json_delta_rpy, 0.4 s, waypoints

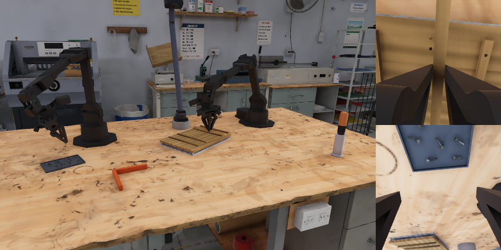R 307 -587 869, -14 48 -87, -96 -29 0, 66. L 285 48 834, 0 1 -100, 52 -86 -1, 8. Camera 1417 -471 1230, -90 33 -29, 34 94 1

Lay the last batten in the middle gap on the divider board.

{"right": {"position": {"x": -0.2, "y": 0.1, "z": 0.0}}, "left": {"position": {"x": -0.6, "y": -8.2, "z": 0.5}, "rotation": {"roll": -0.5, "pitch": -0.3, "yaw": -1.2}, "grip": 0.00}}
